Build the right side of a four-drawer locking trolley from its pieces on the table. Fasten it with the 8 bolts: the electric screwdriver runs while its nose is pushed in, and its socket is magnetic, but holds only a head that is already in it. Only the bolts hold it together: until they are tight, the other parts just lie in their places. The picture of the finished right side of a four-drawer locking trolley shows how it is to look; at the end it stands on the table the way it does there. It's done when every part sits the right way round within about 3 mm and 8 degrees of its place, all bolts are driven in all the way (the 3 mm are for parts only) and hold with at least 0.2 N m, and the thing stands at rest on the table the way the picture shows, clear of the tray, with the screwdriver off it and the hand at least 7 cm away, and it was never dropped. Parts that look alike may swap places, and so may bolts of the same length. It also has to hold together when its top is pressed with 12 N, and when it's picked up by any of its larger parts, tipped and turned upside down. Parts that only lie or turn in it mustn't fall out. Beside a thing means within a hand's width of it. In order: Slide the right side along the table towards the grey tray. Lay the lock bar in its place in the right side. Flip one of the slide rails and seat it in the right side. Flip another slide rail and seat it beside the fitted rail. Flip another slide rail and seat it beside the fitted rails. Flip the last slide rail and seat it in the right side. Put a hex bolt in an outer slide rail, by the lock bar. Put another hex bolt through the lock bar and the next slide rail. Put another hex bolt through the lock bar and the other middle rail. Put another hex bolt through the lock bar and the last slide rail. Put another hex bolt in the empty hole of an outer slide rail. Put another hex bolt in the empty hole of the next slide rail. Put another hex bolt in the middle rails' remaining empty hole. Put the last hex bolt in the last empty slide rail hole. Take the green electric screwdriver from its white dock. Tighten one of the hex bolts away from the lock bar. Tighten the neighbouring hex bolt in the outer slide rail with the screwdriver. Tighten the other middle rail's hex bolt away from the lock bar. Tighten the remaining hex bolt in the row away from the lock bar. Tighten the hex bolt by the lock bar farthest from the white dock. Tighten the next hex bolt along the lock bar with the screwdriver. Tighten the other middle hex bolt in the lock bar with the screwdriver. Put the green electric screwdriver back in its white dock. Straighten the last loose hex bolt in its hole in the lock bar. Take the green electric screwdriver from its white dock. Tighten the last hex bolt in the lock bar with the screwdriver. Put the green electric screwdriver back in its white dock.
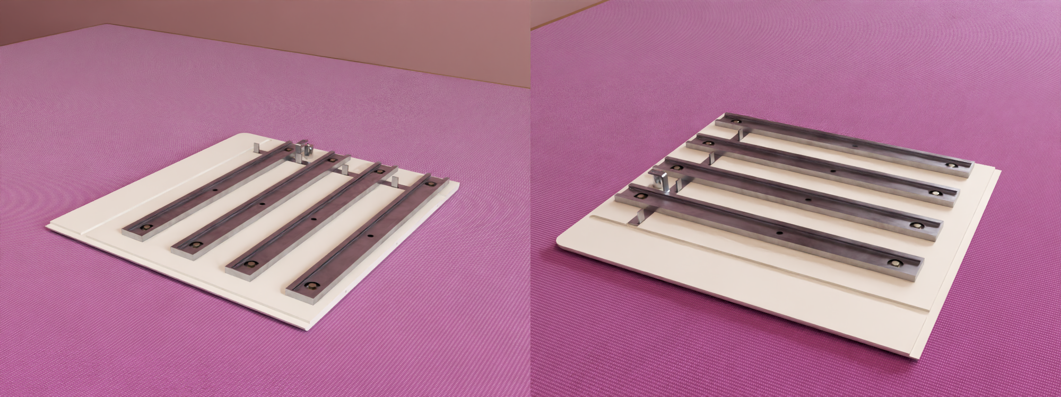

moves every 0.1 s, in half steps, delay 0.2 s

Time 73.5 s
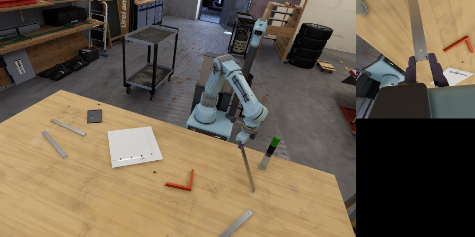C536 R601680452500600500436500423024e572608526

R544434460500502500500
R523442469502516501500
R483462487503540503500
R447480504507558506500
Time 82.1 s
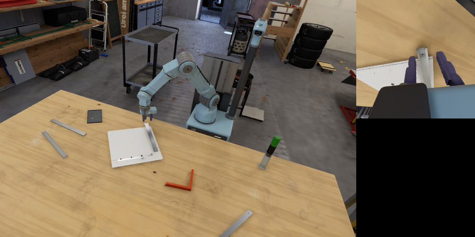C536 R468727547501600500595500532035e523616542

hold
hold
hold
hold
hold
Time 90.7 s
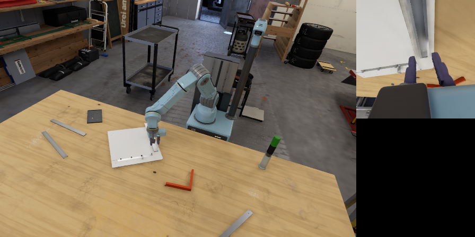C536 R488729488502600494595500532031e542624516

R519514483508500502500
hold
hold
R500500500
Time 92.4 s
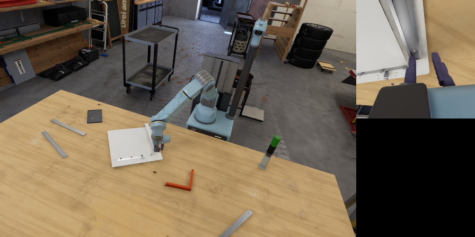C536 R492735485500600499595500532031e546628510

hold
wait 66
R500500500
R500488500
R496476501500500500519
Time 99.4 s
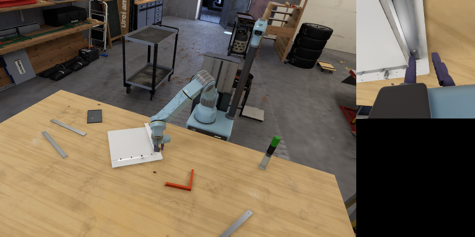C536 R492735485500600499595500532031e546628510

R484470514496500499500
R469476529492500498500
R454484545487500496500
R449490550485500494500
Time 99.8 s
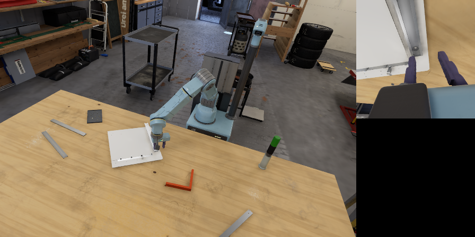C536 R490730487501600498595500532050e544625514

R455490543487502494500
R472492527492500498500
R486496515496500499500
R495498505
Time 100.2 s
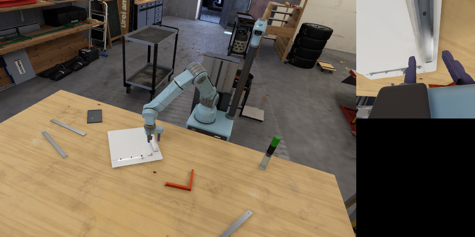C536 R480727496504599488595500532050e534622523

hold
hold
hold
hold
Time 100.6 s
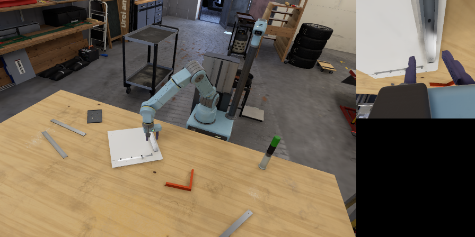C536 R479727497505599487595500532050e534622524

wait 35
R500500500500500500486
R503506505504500501500
R509516513509500505500
R514524518515500506500
R516528519517500507500
R512526516513500504500
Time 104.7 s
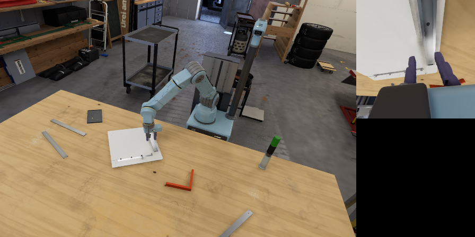C536 R480729499503600492595500532036e536623521

R507522510
R503518505504500501500
R501516502
R502512501
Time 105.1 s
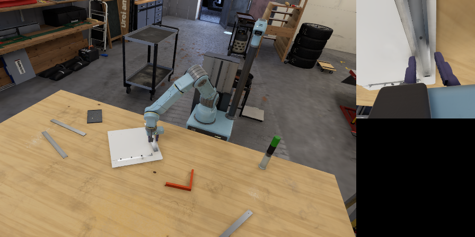C536 R482735502500600500595500532036e537625517

R499506502
hold
hold
hold
hold
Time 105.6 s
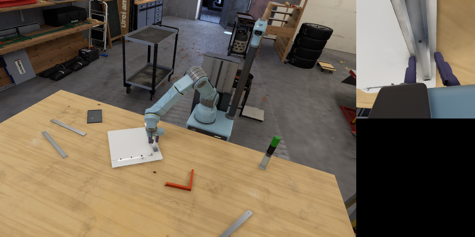C536 R482736502500600500595500532036e537626517

hold
R498502501
hold
R498500499500500500464
R500500500
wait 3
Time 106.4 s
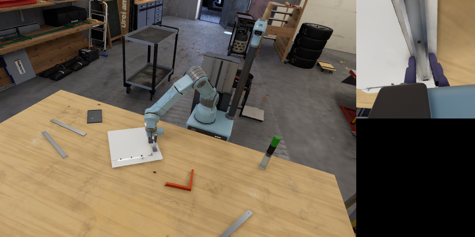C536 R482736502500600500595500532025e537626517

R500486500
R500468500500498500500
R500444500500490500500
R498430499500478500500
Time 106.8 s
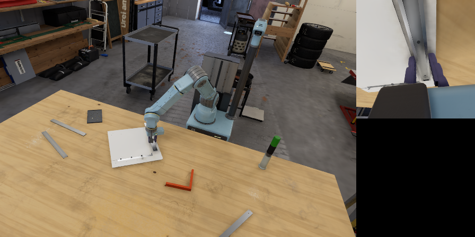C536 R482733502500600500595500532024e538624518

R497444503500460500500
R492470506502444501500
R490490507502436501500
R490498507500434500500
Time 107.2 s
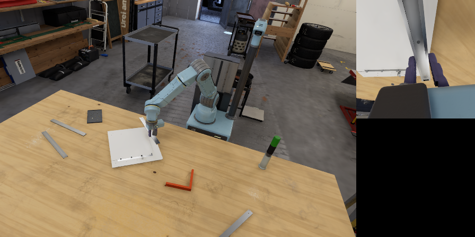C536 R481722503500600500581500558024e540618525

R490500507500434500500
R490500507500436500500
R490500507500436500500
R492500508500436500500
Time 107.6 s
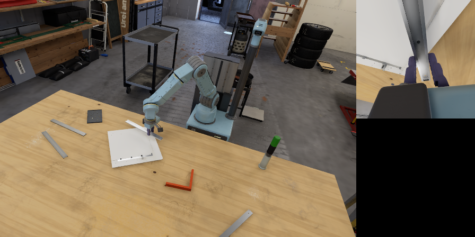C536 R479722505500600500543500590024e535616530

R492498508502436501500
R492498508501436502500
R490500507499434502500
R490502507500434500500
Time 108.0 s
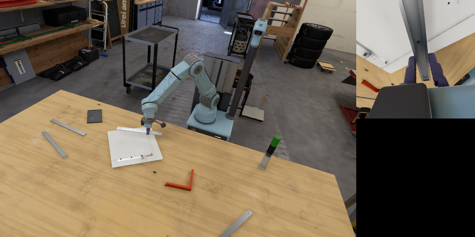C536 R477722506500600500494500600024e530616535

R490500507500434500500
R492500506500436500500
R492500506499436502500
R492500506499434502500
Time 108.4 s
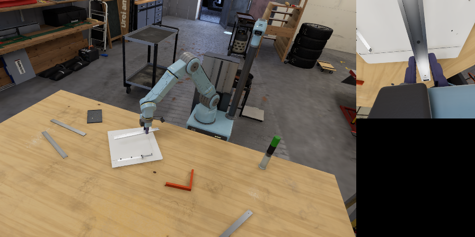C536 R475722508500600500446500584024e526616540

R492500508500434500500
R490500507500436500500
R490500506500436500500
R490498506500436500500
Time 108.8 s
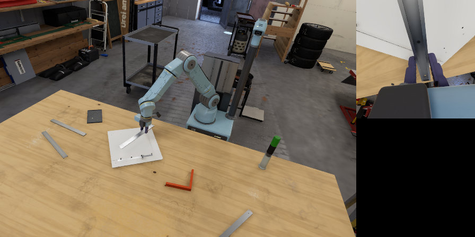C536 R473722509500600500412500547024e522616545

R492500506498436499500
R492500506498434499500
R492504506499442502500
R492510506499452502500
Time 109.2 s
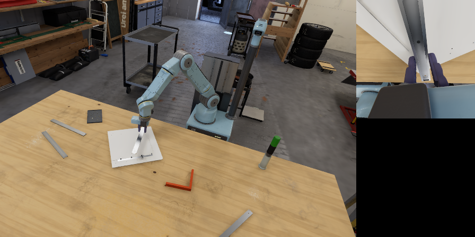C536 R471722510501600500400501499024e517617550

R495520505500466500500
R497528503498480499500
R498530501498488499500
R499530502500494500500
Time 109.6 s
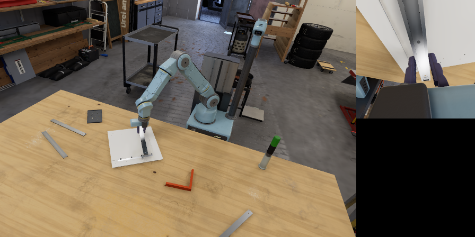C536 R470727511500600500404500471024e514619552

R500530500
R500528500
R500518500
hold
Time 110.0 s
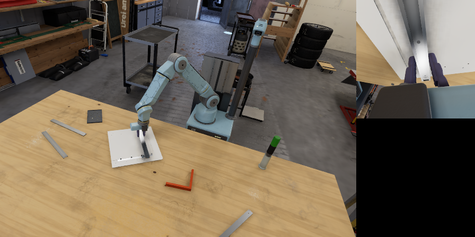C536 R469733512500600500405500468024e511623550

hold
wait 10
R500500500
R501504498
R502506499
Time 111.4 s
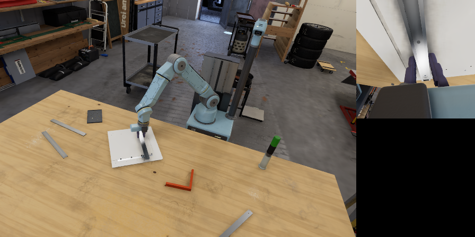C536 R469734512500600500405500469024e510623550

R502506499
R500506500
R500506500
hold
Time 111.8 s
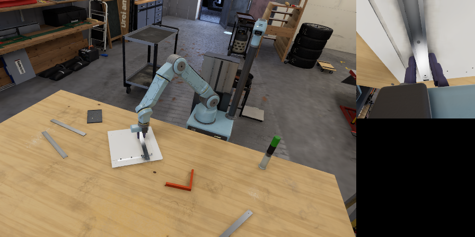C536 R470736511500600500405500469024e510624549

R498502499
hold
R501502498
R502502501500498500500
R503500503
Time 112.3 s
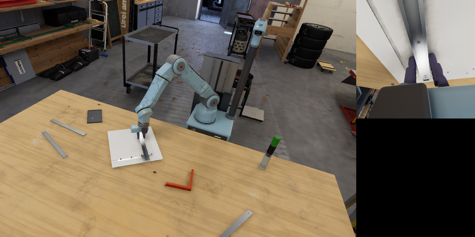C536 R470736511500600500405500469024e509624549

hold
R499500502
R498500501
R498500499
hold
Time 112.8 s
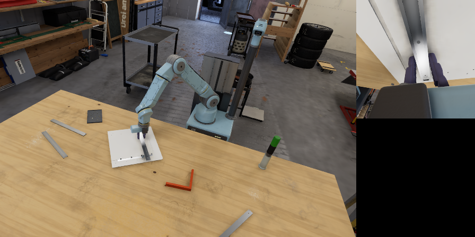C536 R470736511500600500405500468024e509624550

hold
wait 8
R500500500500500500514
R500500500500500500508
hold
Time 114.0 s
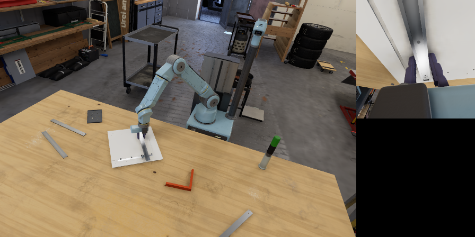C536 R470736511501600500405500468024e509624549

hold
R500498500500500500504
R502494501
R504480501
R502462501
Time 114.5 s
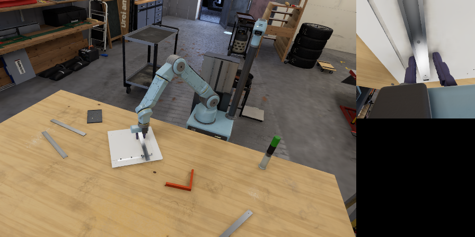C536 R470736511501600500405501468036e510624549

R500450500
R500454500
R502468501
R501486502500500500500
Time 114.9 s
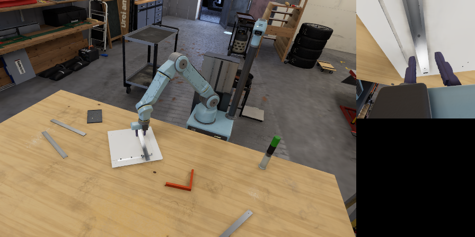C536 R470727511500600500405500468036e514619552

hold
hold
hold
hold
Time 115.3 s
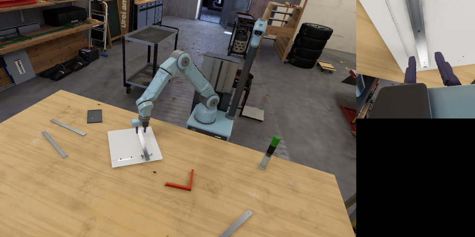C536 R470724512500600500405500468036e515618553

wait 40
R501500498500500500513
R507502491500502500500
R517504478500508500500
R532504459498514499500
R548502439498520499500
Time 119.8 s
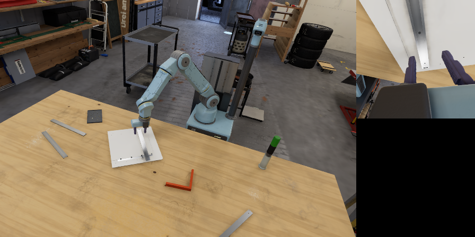C536 R471725510500600500405500470049e515618552

R558500427498524499500
R563500422498526499500
R564502420498528499500
R565502416498528499500
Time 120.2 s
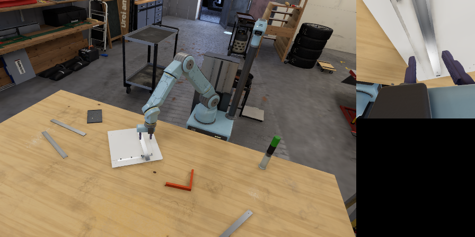C536 R484725495501600498401500488049e522618541

R564504418498526499500
R564504418498526501500
R563504414498528501500
R560504417498528499500
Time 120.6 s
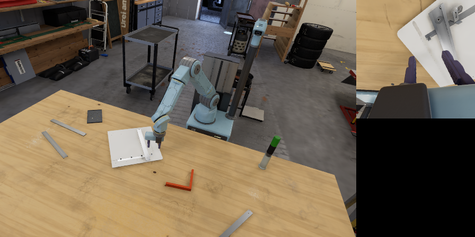C536 R497726479500600497400501506049e528619533

R562504418498528499500
R564504420498526501500
R564504420498526501500
R564504420498528499500
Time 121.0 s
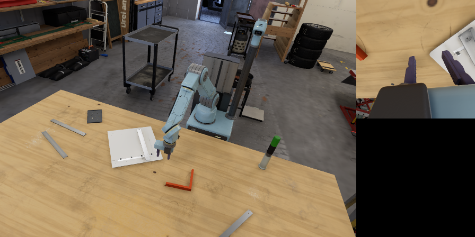C536 R512727458499600495405500530049e540624517

R564504420500528500500
R562500420499526502500
R564500418498526501500
R564502420498528501500
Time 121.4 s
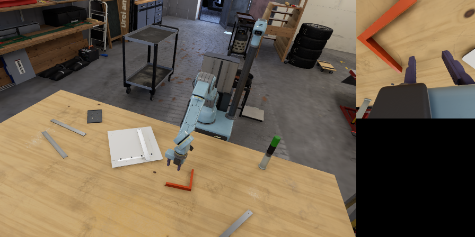C536 R526727440497600495413500549049e551630506

R564504418498528501500
R564504420498528501500
R561502423498526501500
R560502427498524501500
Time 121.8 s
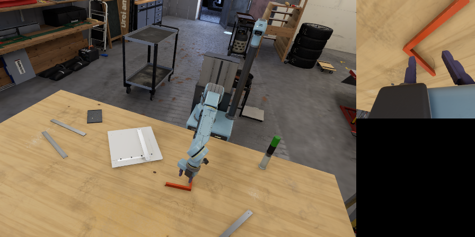C536 R540728423495600495426500567049e562641496

R550502439498520501500
R535502458500514500500
R521500477500508500500
R509502490
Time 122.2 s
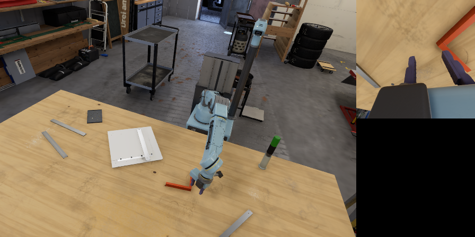C536 R551728410493600495436500577049e569650490

hold
hold
hold
B500502500
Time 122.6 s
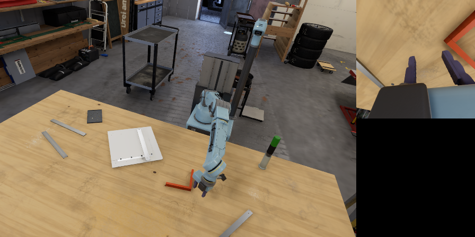C536 R552728408493600495438500578049e570654488

B500509500
R500500500 B500520500
B500532500
B500544500
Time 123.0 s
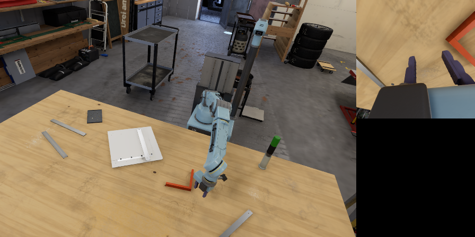C536 R556728407493600495438500578049e574654487

B500553500
B501557501
R500500500500502500500 B501560501
B500561500
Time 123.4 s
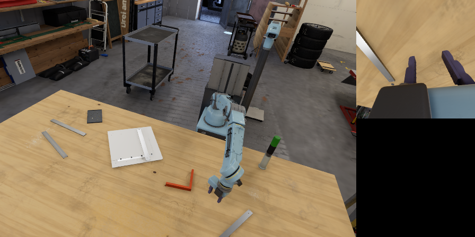C536 R574728401493600495438500578049e588654482

B500559500
B500556500
B501549500
B501540500
